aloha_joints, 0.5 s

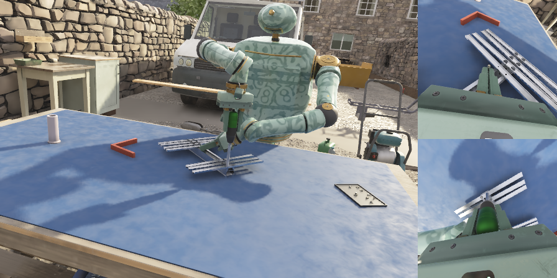R joints 110 0 -109 50 -101 98 -17, 616 -23 177, 1 0 -100, 56 -83 0, 34. L joints 71 10 -89 75 -83 29 -56, 506 -157 45, 6 -87 -50, -100 -7 0, 2. Torso joints 257. Base. Camera 1591 231 457, -90 -31 -31, -35 93 9
[1.244, 0.181, -1.558, 1.303, -1.457, 0.507, -0.974, 0.01, 1.925, 0.000, -1.897, 0.869, -1.761, 1.712, -0.300, 0.31, 0.257, 0.000, 0.000, 0.000]

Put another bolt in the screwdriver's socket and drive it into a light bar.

[1.245, 0.178, -1.561, 1.296, -1.458, 0.511, -0.976, 0.00, 1.916, -0.003, -1.898, 0.859, -1.761, 1.708, -0.303, 0.22, 0.257, 0.000, 0.000, 0.000]
